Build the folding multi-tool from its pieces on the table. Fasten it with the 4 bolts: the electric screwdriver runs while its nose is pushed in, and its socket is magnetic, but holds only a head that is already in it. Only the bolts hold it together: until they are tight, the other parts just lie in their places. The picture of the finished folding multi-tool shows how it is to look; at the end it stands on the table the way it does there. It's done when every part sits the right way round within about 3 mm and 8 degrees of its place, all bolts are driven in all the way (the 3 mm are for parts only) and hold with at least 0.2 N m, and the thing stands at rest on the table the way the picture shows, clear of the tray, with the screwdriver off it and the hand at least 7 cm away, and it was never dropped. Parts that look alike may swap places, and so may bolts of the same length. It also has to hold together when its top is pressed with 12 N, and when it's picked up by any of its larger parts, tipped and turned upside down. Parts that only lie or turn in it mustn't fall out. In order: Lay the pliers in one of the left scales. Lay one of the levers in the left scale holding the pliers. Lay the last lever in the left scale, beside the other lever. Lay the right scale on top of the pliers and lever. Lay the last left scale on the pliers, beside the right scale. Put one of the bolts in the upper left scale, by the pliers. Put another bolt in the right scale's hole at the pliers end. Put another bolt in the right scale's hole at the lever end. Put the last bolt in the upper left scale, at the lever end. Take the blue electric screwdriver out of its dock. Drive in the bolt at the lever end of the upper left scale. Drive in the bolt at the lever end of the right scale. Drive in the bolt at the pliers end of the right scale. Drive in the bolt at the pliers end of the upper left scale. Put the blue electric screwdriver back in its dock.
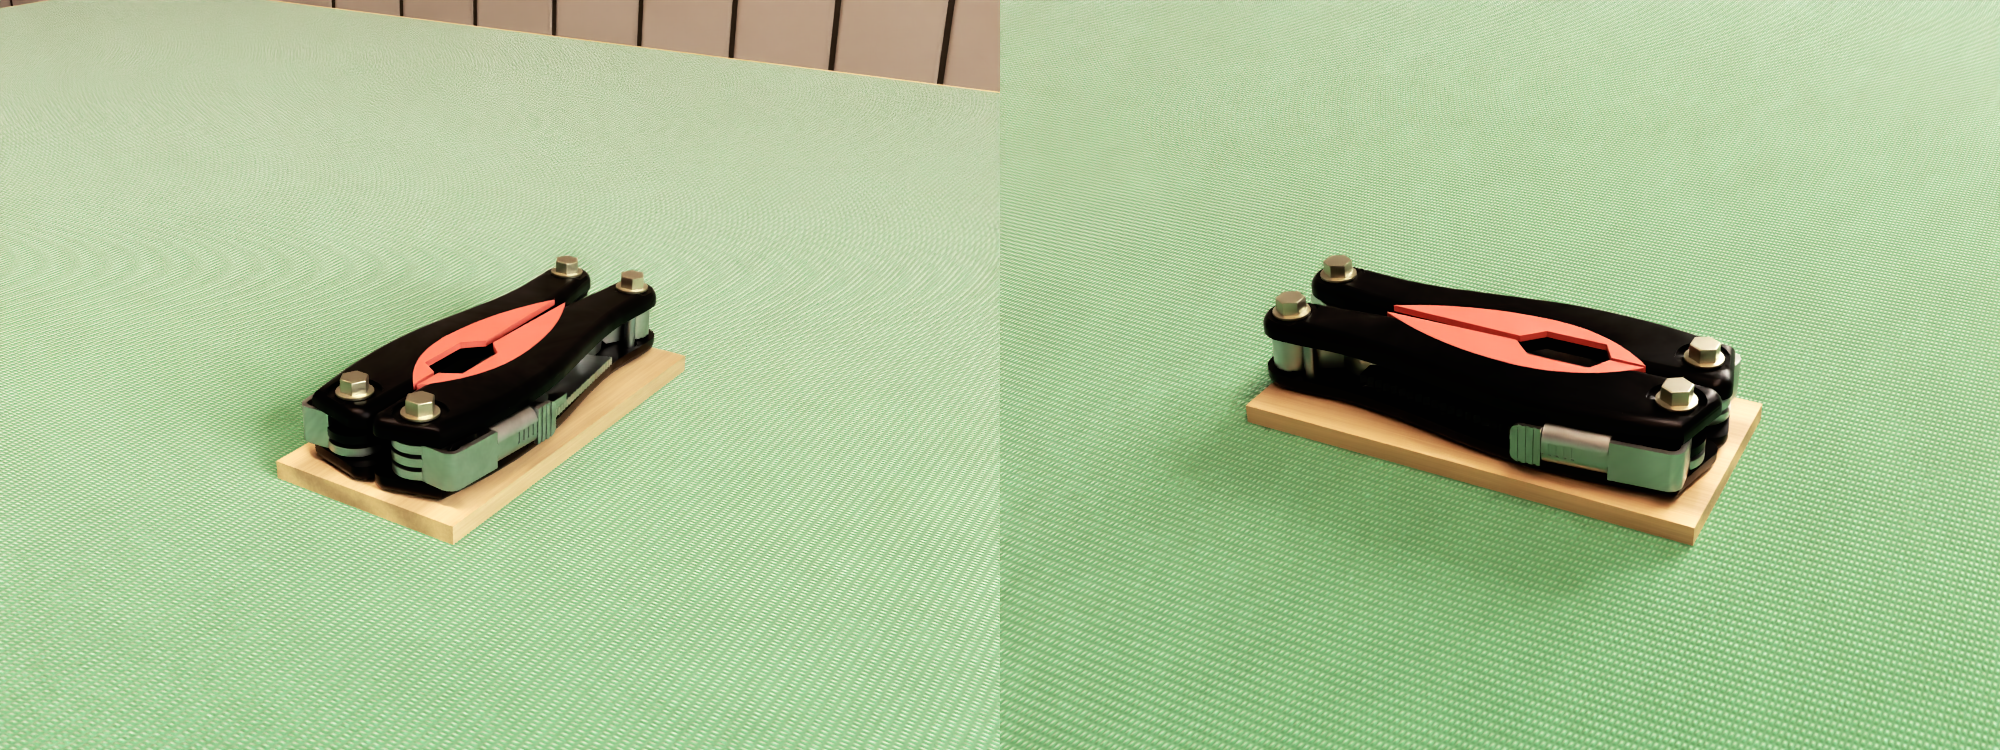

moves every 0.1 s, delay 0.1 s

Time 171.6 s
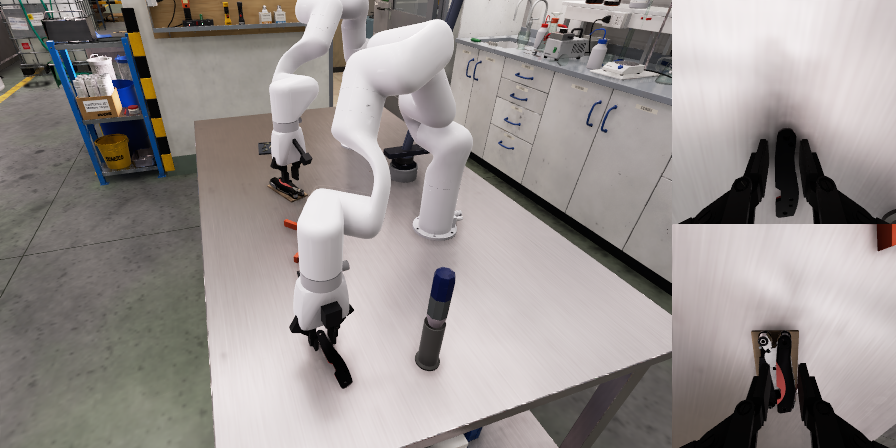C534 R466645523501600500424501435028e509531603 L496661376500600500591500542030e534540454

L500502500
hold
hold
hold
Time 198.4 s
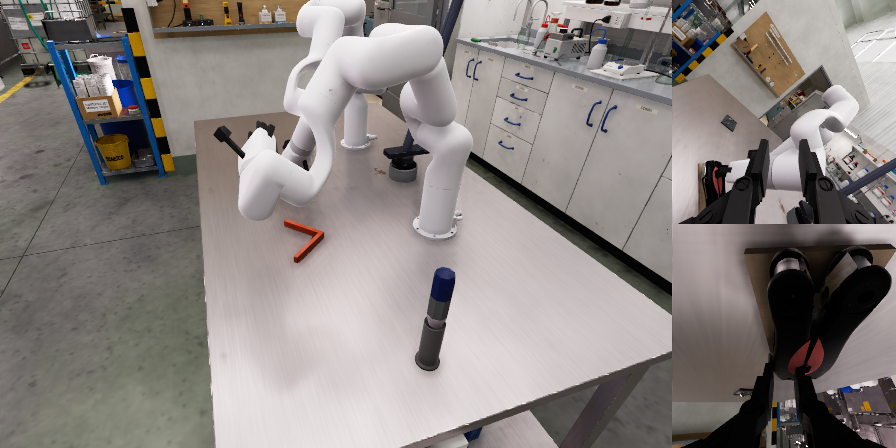C534 R461653541463584540423497436021e507536596 L453592482487480597564424494030e533539458

hold
R500502502501500499500
R500502502501501499500
R500502501
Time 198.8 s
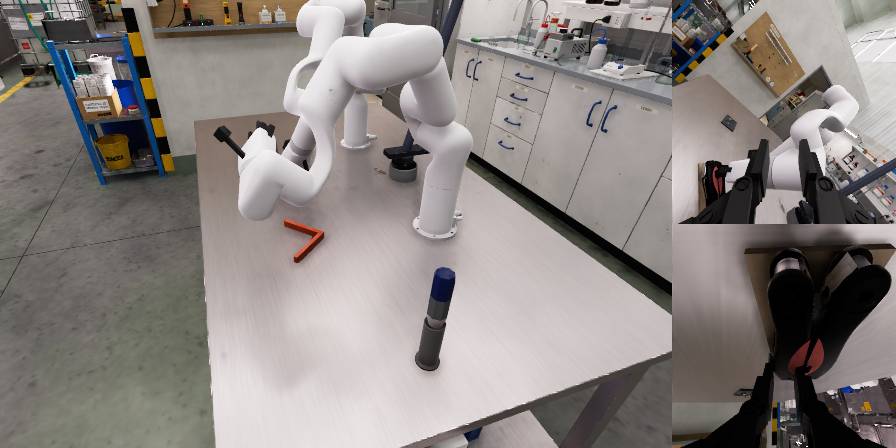C534 R461653541463584540423497436021e507536596 L453592482487480597564424494030e533539458

R501502501500499500500
R501502502500498500500
R500502502
hold
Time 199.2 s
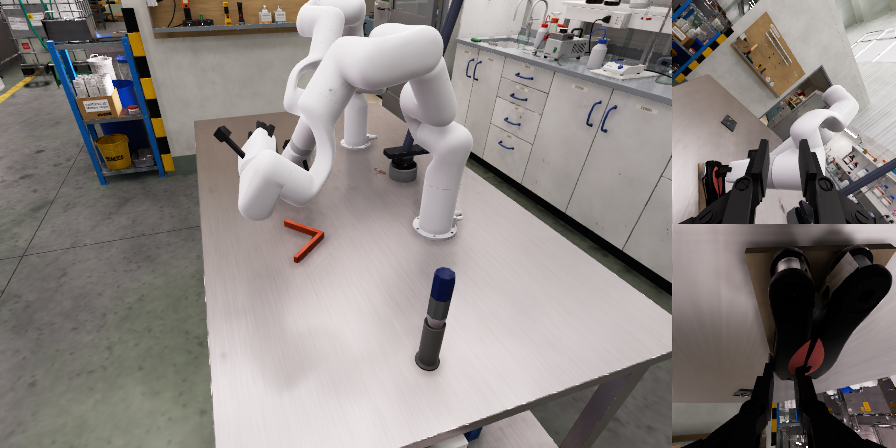C534 R461653542463584540424497435021e507536596 L453592482487480597564424494030e533539458

R500502501
R502502501
hold
R501502501
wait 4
Re504501497
hold
hold
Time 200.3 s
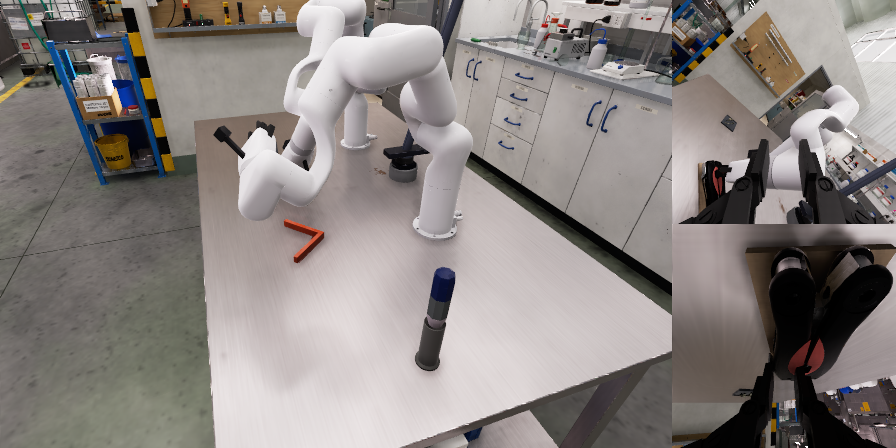C534 R461653542463584540424497435021e508536596 L453592482487480597564424494030e533539458

hold
R500501501
R500501500500500500515
R500500500500500500504
hold
R500499500
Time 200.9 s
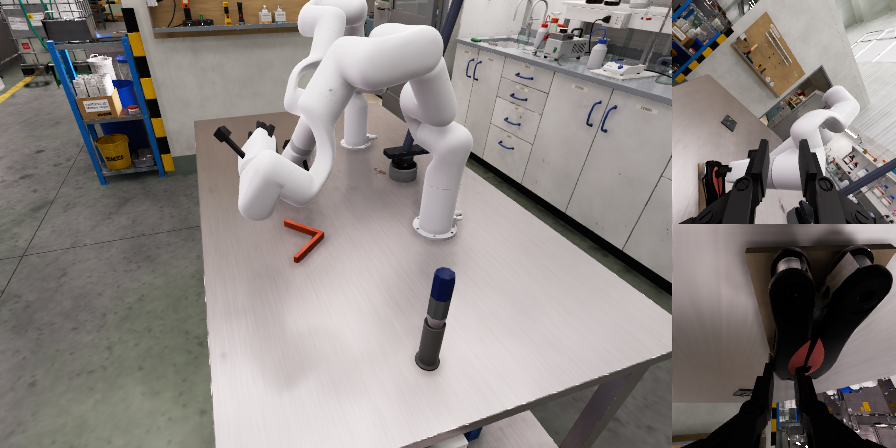C534 R461653542463584540424497435023e509536596 L453592482487480597564424494030e533539458

R499495500
R499490500
R499485500
R500483500
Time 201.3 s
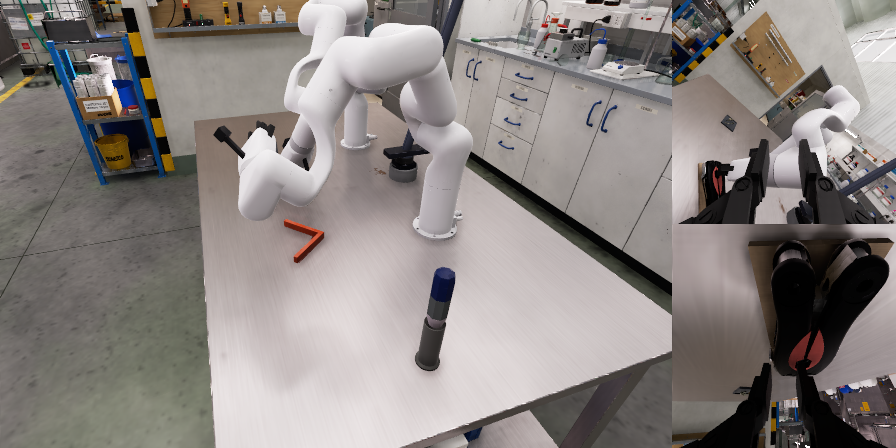C534 R461651542463584540424497435025e509535597 L453592482487480597564424494030e533539458

R500484500
R500487500
R501492501
hold
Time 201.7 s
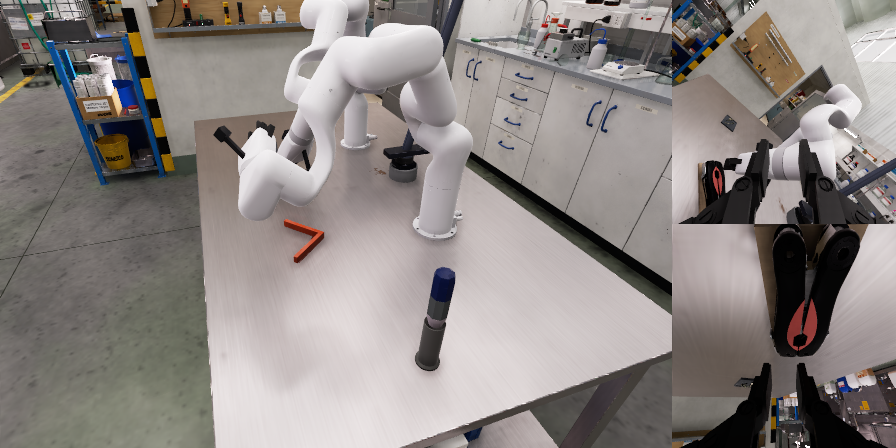C534 R461645542463584540424497435025e510533601 L453592482487480597564424493030e533539458

R500500500
hold
hold
hold
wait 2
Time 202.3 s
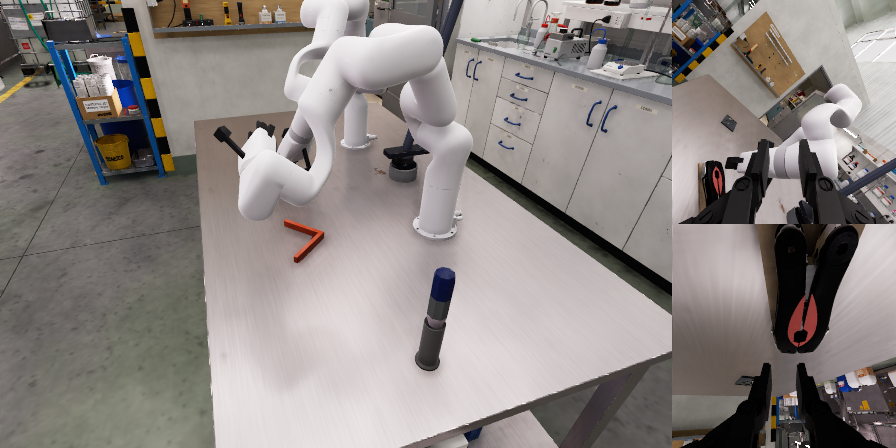C534 R461644542463584540424497435025e510532601 L453592482487480597564424494030e533539458

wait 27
R499499503500501500500 L503500497498500499500
R497497508499503500500 L506501494497500499505
R493494516497506499500 L512501485494500498500
R489493523495508499504 L519502477490500497504
R484489533493512499500 L525500466486500497500
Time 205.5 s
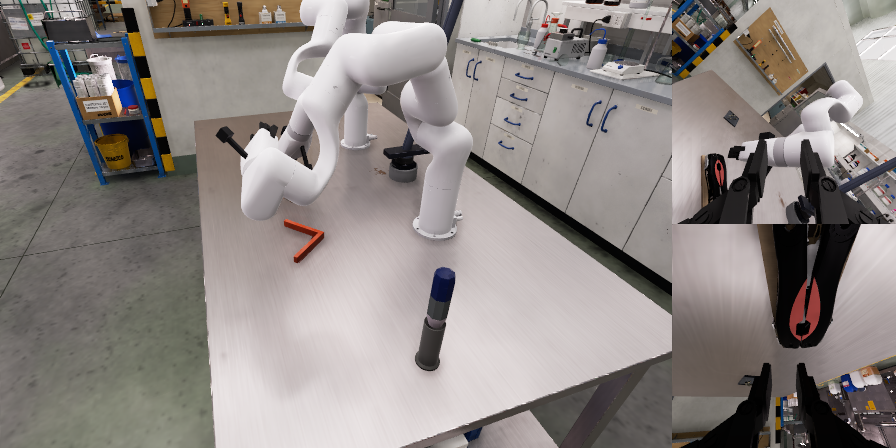C534 R459643545465585540421496439025e510531604 L456593479487485598562422497036e535537459

R480486543492515498500 L530502463484501496500
R476486547492516498500 L532501459483500495500
R476490547492516497500 L534499458482500495504
R478492545493516497500 L534499459482500495500
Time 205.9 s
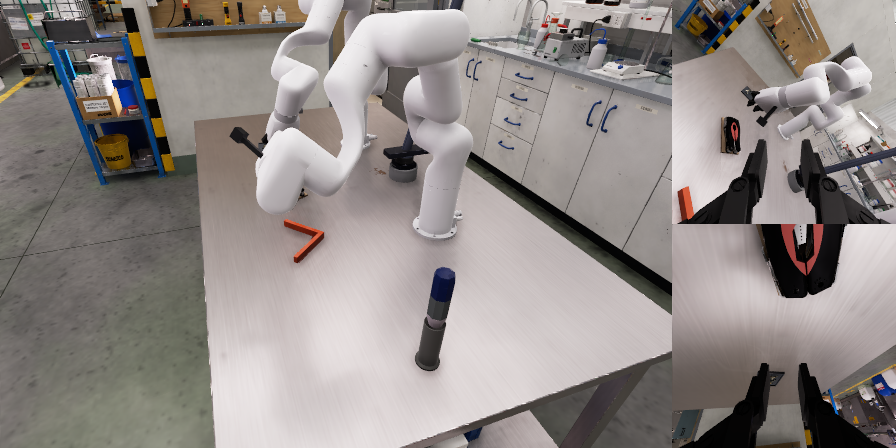C534 R451637563474590536410492457029e512526618 L468593463486509599558420515035e544532459

R477491546493517498500 L533498460481501495506
R479494545494517497500 L532500457481500495500
R479498547494518497500 L531500457482500495503
R479501548495519497500 L532501456482499495500
